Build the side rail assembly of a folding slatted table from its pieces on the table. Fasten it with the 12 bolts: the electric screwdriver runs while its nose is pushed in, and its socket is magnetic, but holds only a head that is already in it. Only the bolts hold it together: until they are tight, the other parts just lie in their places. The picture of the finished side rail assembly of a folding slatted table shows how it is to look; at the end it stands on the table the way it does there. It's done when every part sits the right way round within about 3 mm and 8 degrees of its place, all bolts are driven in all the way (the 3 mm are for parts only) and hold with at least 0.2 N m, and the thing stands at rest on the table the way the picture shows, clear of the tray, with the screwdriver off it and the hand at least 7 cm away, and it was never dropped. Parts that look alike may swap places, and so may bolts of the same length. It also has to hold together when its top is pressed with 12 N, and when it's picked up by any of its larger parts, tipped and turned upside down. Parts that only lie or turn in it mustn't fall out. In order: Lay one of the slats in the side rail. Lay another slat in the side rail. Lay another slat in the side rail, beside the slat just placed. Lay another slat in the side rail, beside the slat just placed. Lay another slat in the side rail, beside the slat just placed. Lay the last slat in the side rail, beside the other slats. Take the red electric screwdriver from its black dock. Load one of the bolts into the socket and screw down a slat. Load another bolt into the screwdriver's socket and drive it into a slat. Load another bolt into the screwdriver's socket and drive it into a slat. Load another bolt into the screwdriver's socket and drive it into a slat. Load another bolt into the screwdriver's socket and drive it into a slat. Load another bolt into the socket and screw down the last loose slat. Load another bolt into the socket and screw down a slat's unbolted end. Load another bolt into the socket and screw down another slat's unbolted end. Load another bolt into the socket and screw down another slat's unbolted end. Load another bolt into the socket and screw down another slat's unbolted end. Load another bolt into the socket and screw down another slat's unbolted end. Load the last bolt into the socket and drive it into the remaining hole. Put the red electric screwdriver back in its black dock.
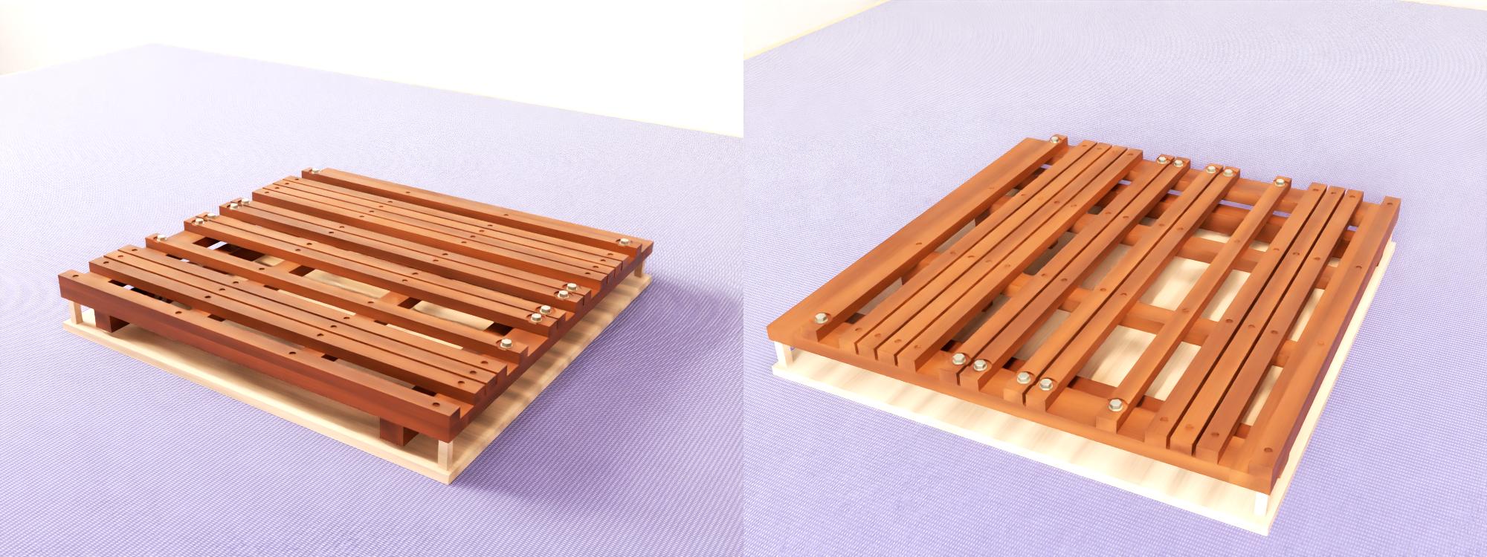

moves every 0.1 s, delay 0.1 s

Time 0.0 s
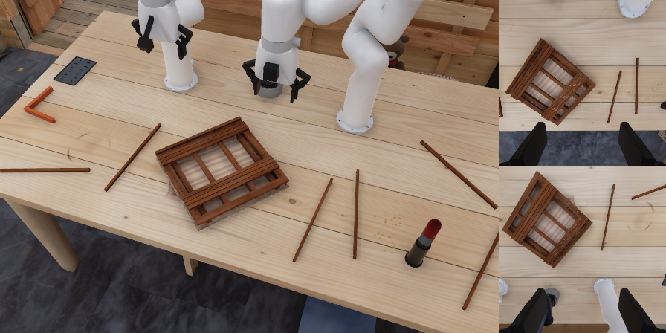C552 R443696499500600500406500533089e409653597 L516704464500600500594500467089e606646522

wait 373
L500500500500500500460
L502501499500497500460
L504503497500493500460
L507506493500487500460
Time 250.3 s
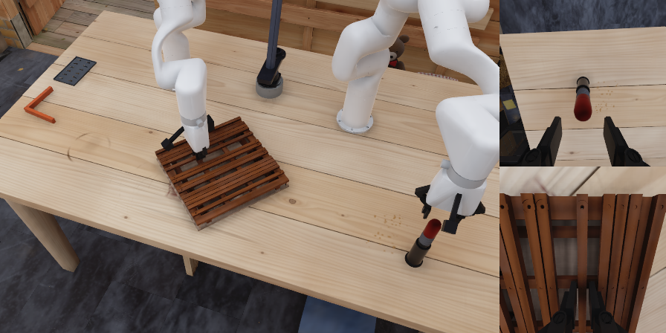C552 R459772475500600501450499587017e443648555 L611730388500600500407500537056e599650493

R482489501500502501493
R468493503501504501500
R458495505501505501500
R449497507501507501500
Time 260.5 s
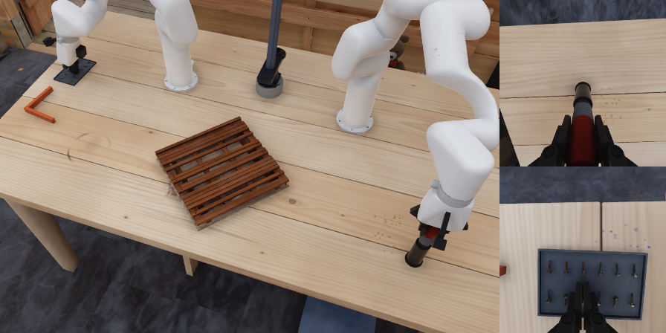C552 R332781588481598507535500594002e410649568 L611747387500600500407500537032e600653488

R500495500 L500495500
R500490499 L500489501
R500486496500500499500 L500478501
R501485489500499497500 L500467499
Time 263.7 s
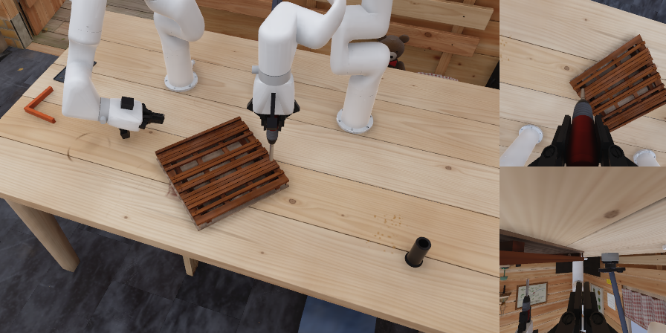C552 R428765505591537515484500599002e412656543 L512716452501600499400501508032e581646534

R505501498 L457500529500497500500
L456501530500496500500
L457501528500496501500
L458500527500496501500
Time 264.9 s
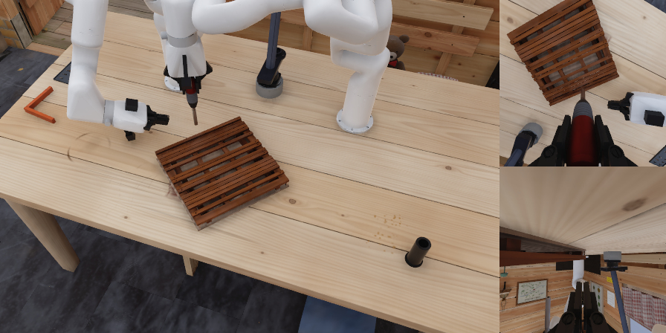C552 R430765504592536515484500599002e412657541 L456717489501600499400501491032e564655494

L458500528500497501500
L461499526500497501500
L468499522499497500500
L478498514499498500500
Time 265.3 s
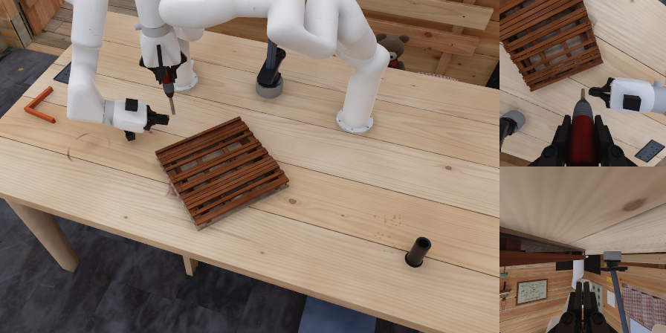C552 R430765504592536515484500599002e412657541 L438717501501600500401501486032e545666495

L488498508500499501500
L496499503
hold
hold
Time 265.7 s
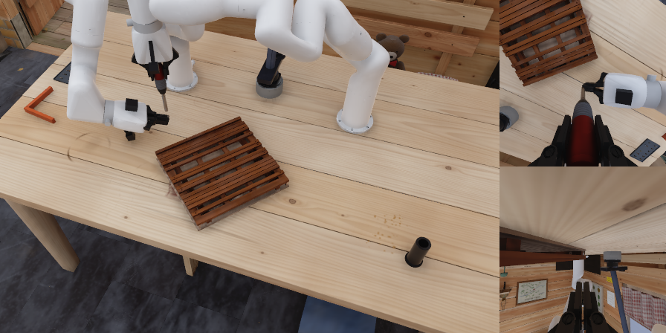C552 R430765504592535515484500599002e412657541 L434717504500600499401500484032e538671499

hold
L500499500
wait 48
L500500500
L501504501
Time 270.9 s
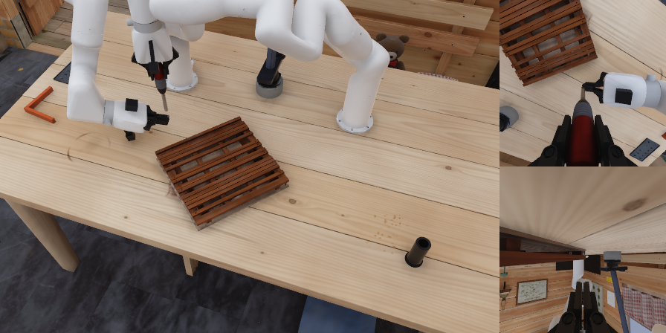C552 R430765504592535515484500599002e412657541 L434717504500600500401500484032e538671499

L501508502e503499494
L501511502500500501500
L501512502
L501509501
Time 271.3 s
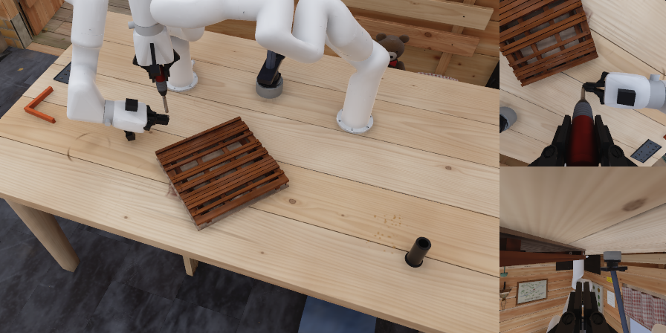C552 R430765504592535515484500599002e412657541 L434721504500600499401500484032e540671497

R500499500 L501505500
L500502499
L500503500
L500503501
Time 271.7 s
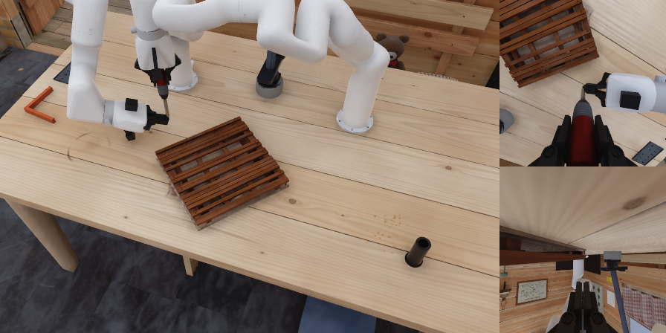C552 R430765504592536515484500599002e412657542 L434724504499600499401499484032e541670496

L501502500
L500501500
hold
L500500500
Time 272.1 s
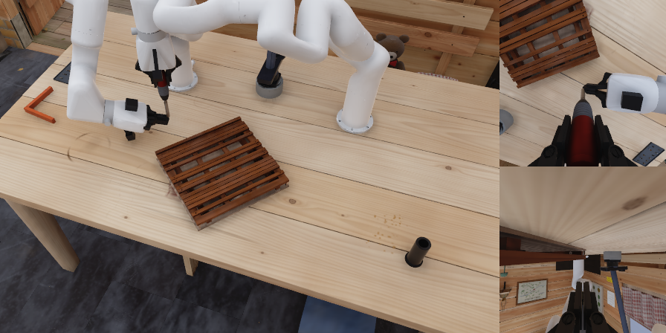C552 R430765504592536515484500599002e412657542 L434725504499600499401499484032e541670496

hold
hold
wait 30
R500500500500500500514
R500500500500500500506
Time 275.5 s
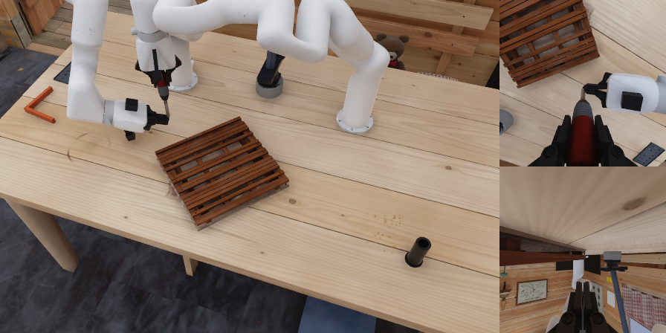C552 R430765504592536515484500599002e412657542 L434725504499600499401499484032e541670496

hold
hold
hold
hold
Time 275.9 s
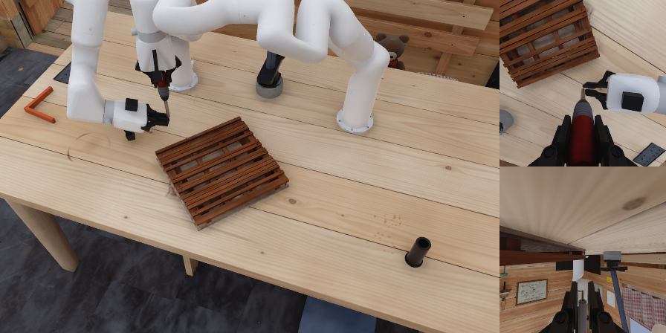C552 R430765504592536515484500599012e412657542 L434725504499600499401499484032e541670496

hold
R497499499 L500495499
R492498498 L501488499
R484497499501500502500 L505486499
